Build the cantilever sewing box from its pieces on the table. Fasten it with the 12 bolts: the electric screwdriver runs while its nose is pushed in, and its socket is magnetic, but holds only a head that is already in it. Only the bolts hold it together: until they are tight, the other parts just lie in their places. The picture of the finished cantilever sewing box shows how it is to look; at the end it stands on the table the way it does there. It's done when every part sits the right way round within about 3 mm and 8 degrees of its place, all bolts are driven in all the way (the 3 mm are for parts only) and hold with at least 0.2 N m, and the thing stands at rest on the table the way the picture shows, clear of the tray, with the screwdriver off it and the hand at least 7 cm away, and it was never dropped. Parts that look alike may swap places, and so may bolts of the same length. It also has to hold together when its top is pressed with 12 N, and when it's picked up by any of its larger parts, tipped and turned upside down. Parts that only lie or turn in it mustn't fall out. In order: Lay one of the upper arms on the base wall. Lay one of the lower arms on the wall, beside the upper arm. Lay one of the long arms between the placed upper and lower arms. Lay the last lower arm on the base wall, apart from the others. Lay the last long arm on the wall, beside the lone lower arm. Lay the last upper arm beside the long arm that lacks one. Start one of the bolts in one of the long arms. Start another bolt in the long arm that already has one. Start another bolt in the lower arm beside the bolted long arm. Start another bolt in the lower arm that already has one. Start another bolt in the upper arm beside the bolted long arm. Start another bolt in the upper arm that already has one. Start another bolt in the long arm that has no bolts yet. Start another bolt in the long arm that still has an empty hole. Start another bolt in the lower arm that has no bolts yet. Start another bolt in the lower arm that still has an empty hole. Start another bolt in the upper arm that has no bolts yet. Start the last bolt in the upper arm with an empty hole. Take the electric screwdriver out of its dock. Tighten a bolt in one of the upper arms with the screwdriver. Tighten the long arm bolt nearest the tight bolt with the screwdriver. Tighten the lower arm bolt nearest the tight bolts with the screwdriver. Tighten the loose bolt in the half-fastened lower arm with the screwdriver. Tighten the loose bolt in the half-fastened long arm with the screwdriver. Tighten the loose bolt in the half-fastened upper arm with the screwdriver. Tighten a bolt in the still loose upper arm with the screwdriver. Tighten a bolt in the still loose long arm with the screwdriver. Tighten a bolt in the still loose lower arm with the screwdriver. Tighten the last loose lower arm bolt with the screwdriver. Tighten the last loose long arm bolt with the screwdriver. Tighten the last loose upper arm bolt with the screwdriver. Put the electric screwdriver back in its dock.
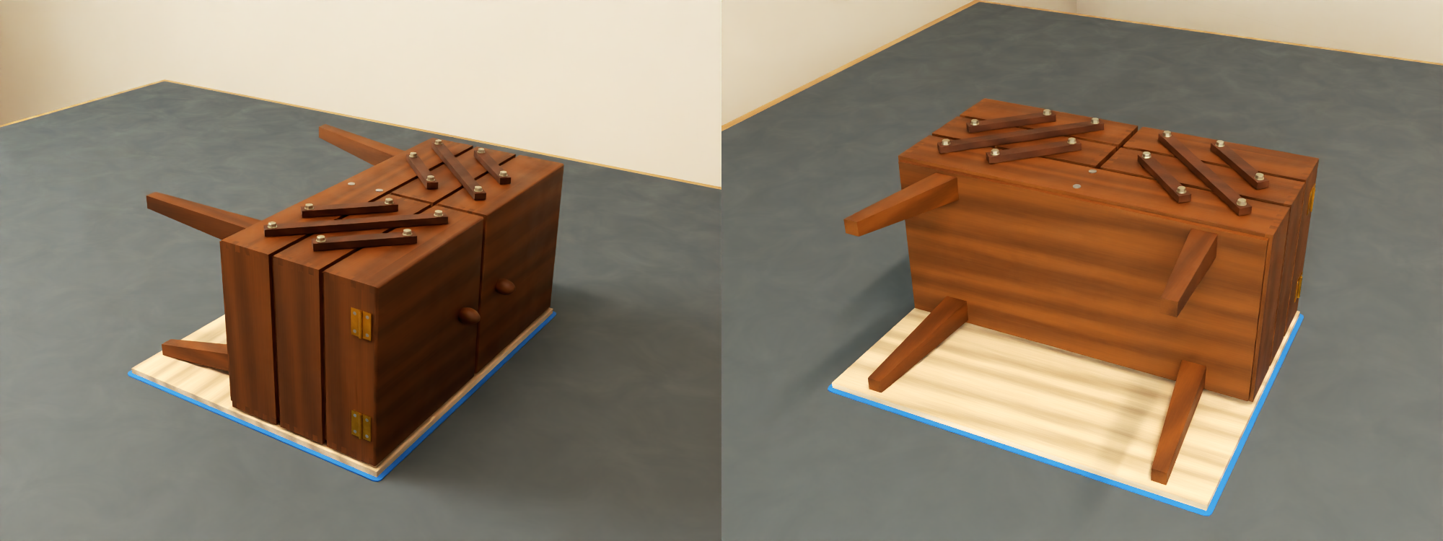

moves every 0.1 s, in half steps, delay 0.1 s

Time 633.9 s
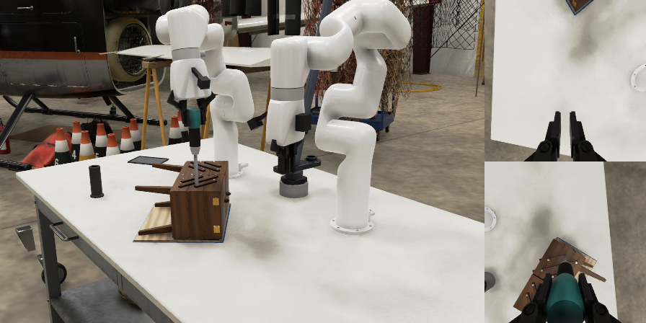C516 R469577610510598481412500452036e469529728 L527594558500600499562501578012e592523642

hold
R499518504
hold
hold
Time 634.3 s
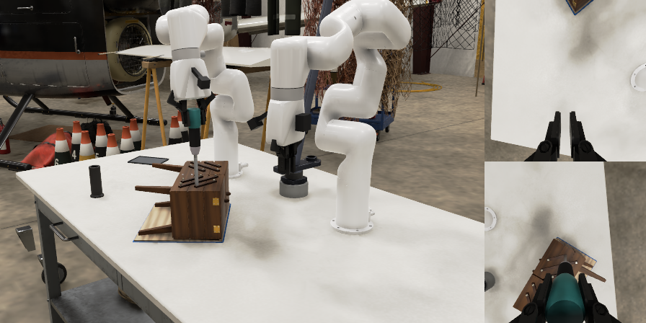C516 R469577610510598482413500451036e469529728 L527594558500600499562501578012e592523642

hold
R497518503
hold
hold
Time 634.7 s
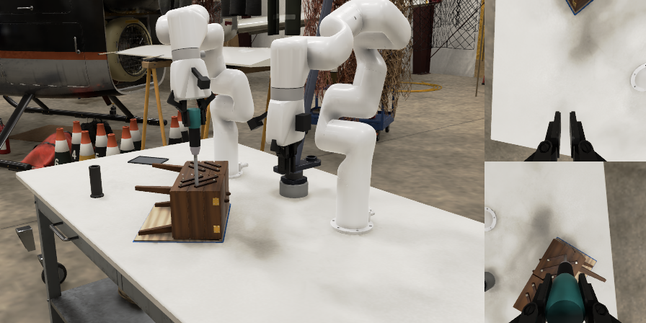C516 R469577610510598482412500452036e469529728 L527594558500600499562501578012e592523642

hold
hold
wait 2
R499514504
R499508504
